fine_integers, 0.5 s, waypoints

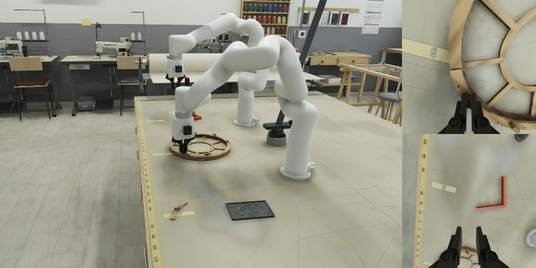R 469 -431 231, 0 0 -100, -97 -25 0, 24. L 508 96 52, 1 0 -100, -97 -25 -1, 7. Camera 728 1462 645, -20 -91 -35, -98 21 2
46921,-43089,23066,-24838,19163,-27,2405,50814,9606,5162,-24807,19143,-45,688

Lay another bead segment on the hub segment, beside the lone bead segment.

46922,-43089,23068,-24955,19067,-7,2404,50751,9460,4796,-24799,19150,-40,4
